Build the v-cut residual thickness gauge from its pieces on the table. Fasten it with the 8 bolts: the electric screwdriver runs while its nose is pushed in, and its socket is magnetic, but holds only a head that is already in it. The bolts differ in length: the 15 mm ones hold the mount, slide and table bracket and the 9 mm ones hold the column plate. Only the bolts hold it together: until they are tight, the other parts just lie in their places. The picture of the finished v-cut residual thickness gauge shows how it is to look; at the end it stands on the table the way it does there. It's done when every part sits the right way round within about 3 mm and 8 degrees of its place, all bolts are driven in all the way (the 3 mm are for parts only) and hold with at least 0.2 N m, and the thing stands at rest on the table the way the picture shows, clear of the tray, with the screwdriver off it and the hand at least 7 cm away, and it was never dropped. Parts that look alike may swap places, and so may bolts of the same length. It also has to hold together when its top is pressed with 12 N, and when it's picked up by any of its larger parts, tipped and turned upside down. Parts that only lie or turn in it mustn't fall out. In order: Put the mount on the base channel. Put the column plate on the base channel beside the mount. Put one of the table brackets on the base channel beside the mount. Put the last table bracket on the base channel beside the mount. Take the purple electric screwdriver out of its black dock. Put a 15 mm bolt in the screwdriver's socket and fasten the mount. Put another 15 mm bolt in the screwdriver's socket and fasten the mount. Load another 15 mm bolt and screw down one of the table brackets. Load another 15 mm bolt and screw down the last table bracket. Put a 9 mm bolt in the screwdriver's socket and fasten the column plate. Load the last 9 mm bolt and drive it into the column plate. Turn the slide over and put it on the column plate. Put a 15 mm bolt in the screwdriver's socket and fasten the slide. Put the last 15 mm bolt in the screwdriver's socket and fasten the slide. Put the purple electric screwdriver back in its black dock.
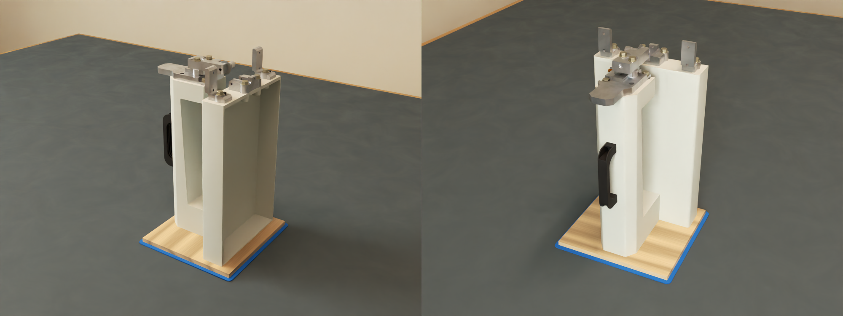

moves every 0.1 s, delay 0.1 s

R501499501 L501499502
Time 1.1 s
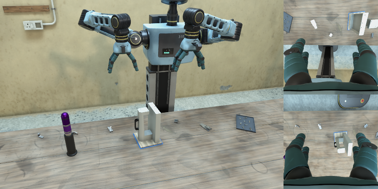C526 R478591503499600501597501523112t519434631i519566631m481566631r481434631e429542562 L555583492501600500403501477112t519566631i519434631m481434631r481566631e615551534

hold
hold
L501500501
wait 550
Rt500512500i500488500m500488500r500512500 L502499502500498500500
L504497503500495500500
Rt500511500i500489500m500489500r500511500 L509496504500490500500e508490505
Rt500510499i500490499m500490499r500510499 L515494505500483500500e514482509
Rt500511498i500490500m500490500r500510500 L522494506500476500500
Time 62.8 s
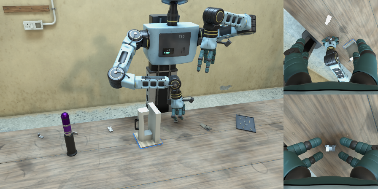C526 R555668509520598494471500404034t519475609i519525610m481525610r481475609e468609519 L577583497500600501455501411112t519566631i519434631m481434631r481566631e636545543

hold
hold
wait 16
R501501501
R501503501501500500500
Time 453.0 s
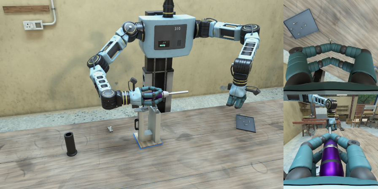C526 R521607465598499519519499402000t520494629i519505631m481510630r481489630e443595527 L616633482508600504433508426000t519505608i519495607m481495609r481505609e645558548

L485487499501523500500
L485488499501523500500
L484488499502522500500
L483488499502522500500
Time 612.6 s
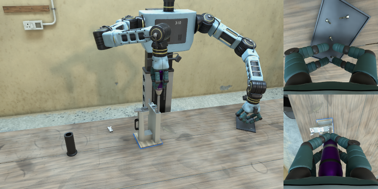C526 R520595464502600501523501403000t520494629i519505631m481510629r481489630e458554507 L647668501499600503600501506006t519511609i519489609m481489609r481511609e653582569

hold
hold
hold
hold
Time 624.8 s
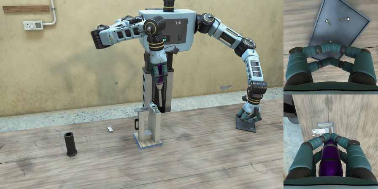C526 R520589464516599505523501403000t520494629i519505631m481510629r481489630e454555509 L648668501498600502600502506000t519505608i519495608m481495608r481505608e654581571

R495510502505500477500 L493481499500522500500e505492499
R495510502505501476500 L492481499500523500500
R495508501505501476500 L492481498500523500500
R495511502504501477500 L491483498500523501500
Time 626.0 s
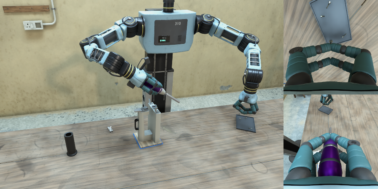C526 R518600464583553518522499402000t520494629i519505631m481510629r481489630e437571523 L637651498500600502572502431000t519505608i519495608m481495608r481505608e656575569

R498512502505500477500 L487486496500523501500
R498512502504500477500 L487486496500523500500
R499512502505500477500 L487486496500522500500
R499512501505500477500 L486487496500522500500
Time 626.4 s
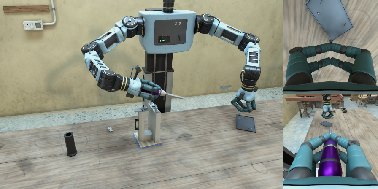C526 R518603464593530520521499402000t520494629i519505631m481510629r481489630e438577525 L633647496500600502553502416000t519505608i519495608m481495608r481505608e656574568

R502511502504500479500e520530502 L486487497500523500500
R504510503504500481500 L486487497500523501500
R507507504503500485500e520525502 L487487497500523501500
R508505504502500490500 L486488497500523501500
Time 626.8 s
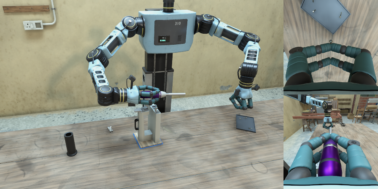C526 R519607465598503521521499402000t520494629i519505631m481510629r481489630e445588526 L627642495500600503525503403000t519505608i519495608m481495608r481505608e655573565

R508502503501500495500e512513501 L485488496500523500500
R506501502 L485487496500523500500
R504499502 L485487496500523500500
L485488497500523500500
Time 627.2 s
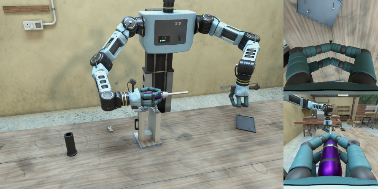C526 R521607465598498521521499402000t520494629i519505631m481510629r481489630e448591526 L623638493501600503501503400000t519505608i519495608m481495608r481505608e654572563

L485488497500522500500
L486488497500522501500
L486488497500523501500
L486489497500523501500
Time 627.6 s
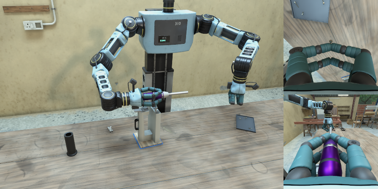C526 R521607465598498521521499402000t520494629i519505631m481510629r481489630e448592526 L618634492501600503474503403000t519505608i519495608m481495608r481505608e652571560

L485490497500523500500
L485489496500523500500
L485488496500523500500
L485488496500523500500
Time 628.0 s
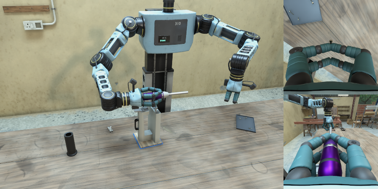C526 R521607465598498521521499402000t520494629i519505631m481510629r481489630e448592526 L613631490502600502449503414000t519505608i519495608m481495608r481505608e650570557

L484489496500523500500
L484489496500523501500
L483490496500523501500
L484490497500522501500
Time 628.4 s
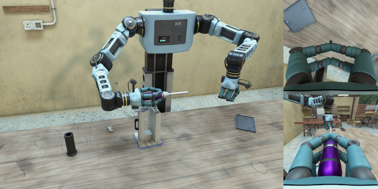C526 R521607465598498521521499402000t520494629i519505631m481510629r481489630e448592526 L607627488502600502427503432000t519505608i519495608m481495608r481505608e648569553

L485489497500522500500e491492489
L486489497500523500500
L486489497500523500500
L486490496500523500500
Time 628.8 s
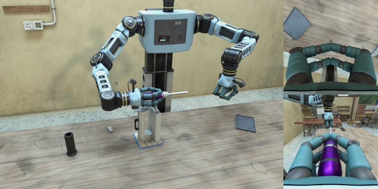C526 R521607465598498521521499402000t520494629i519505631m481510629r481489630e448591526 L602624487503600502411503454000t519505608i519495608m481495608r481505608e645566550

L485489496500523500500
L484489496500523500500
L483489496500523501500
L483489496500522501500
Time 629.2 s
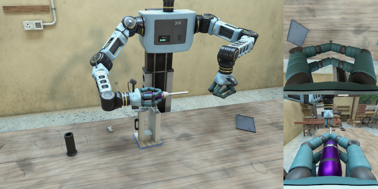C526 R521607465598498521521499402000t520494629i519505631m481510629r481489630e448591526 L597620485503600501402503480000t519505608i519495608m481495608r481505608e642565546

L484489496500523501500
L485489497500523500500
L484490497500523500500
L484491497500523500500
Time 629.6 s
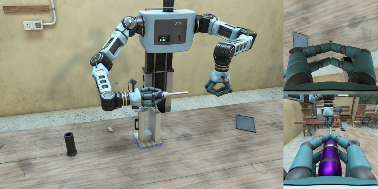C526 R521607465598498521521499402000t520494629i519505631m481510629r481489630e448591526 L591616483503600501400503508000t519505608i519495608m481495608r481505608e639563543

L483491496500523500500
L484491496500523500500
L484490496500522500500
L484491497501522500500
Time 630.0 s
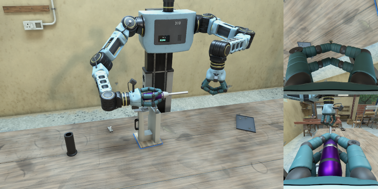C526 R521607465598498521521499402000t520494629i519505631m481510629r481489630e448591526 L585613481504600500407503538000t519505608i519495608m481495608r481505608e633561539

L485491496501523500500
L485491496500523500500
L484491496500523500500
L484491496500523500500
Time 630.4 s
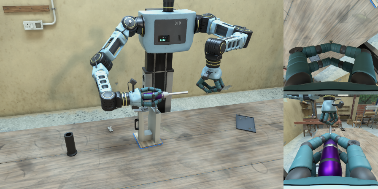C526 R521607465598498521521499402000t520494629i519505631m481510629r481489630e448591526 L579610479504600500421503561000t519505608i519495608m481495608r481505608e628559536

L484492497500523501500
L484493497500523501500
L484493497500523500500
L484493496500523500500
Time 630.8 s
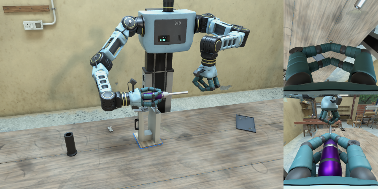C526 R521607465598498521521499402000t520494629i519505631m481510629r481489630e448591526 L574608478504600500441502581000t519505608i519495608m481495608r481505608e623557534

L483494496500523500500
L484496496500522500500
L485498497500520500500
L488499498500518500500
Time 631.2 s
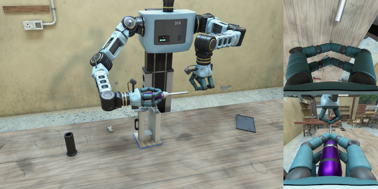C526 R521607465598498521521499402000t520494629i519505631m481510629r481489630e448591526 L568607476504600500462502592000t519505608i519495608m481495608r481505608e619556532

L491500499500513500500
L495500499500509500500
hold
hold
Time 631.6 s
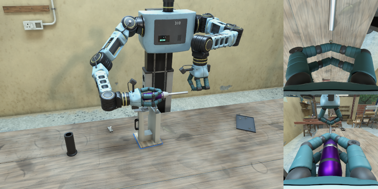C526 R521607465598498521521499402000t520494629i519505631m481510629r481489630e448591526 L565607475504600500477501597000t519505608i519495608m481495608r481505608e614556531

hold
Lt500493495
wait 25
R501498502
R502498502e503505500
R504497502
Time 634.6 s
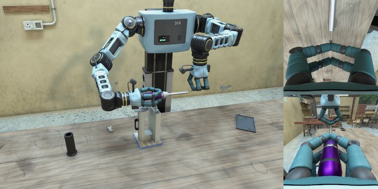C526 R521607465598498521521499402000t520494629i519505631m481510629r481489630e448591526 L565607474504600500477501597000t519505608i519495608m481495608r481505608e614556531

R505496503
R507494503e505505501
R507494503
R507495503
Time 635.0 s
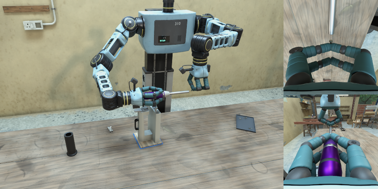C526 R522606465598498521521499402000t520494629i519505631m481510629r481489630e448593527 L565607474504600500477501597000t519505608i519495608m481495608r481505608e614556531

R506496502
R505497502
R503497502
hold
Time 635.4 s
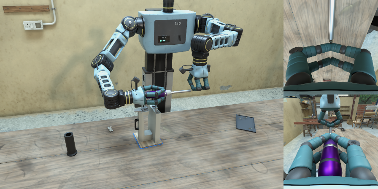C526 R524606466598498521521499402000t520494629i519505631m481510629r481489630e449594527 L565607474504600500477501597000t519505608i519495608m481495608r481505608e614556531

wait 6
R502498502
R503498502
R504498502
R505498503
